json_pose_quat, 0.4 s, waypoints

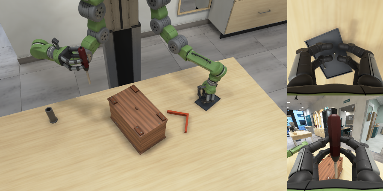R 477 -327 1257, 71 70 8, 71 -71 -2, 20, tips 19 -18 145, 18 17 145, -18 18 146, -18 -18 145. L 534 347 774, 0 -17 -98, -100 0 0, 10, tips 18 13 131, 18 -13 130, -18 -13 131, -18 13 131. Base. Camera 1341 -361 1988, -61 23 -76, 34 94 0
{"right": {"position": [0.477, -0.327, 1.257], "rotation": [0.286, -0.629, -0.254, -0.677], "gripper": 0.020, "thumb": [0.019, -0.018, 0.145], "index": [0.018, 0.017, 0.145], "middle": [-0.018, 0.018, 0.146], "ring": [-0.018, -0.018, 0.145]}, "left": {"position": [0.534, 0.347, 0.774], "rotation": [0.062, 0.704, -0.705, 0.061], "gripper": 0.010, "thumb": [0.018, 0.013, 0.131], "index": [0.018, -0.013, 0.130], "middle": [-0.018, -0.013, 0.131], "ring": [-0.018, 0.013, 0.131]}, "base": [0.000, 0.000, 0.000]}

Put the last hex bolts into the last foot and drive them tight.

{"right": {"position": [0.477, -0.327, 1.258], "gripper": 0.004, "thumb": [0.018, 0.004, 0.135], "index": [0.019, -0.017, 0.126], "middle": [-0.017, -0.016, 0.128], "ring": [-0.017, 0.016, 0.127]}, "left": {"position": [0.535, 0.346, 0.762], "rotation": [0.061, 0.704, -0.705, 0.061], "gripper": 0.009, "index": [0.018, -0.012, 0.130], "middle": [-0.018, -0.013, 0.130], "ring": [-0.018, 0.012, 0.131]}}
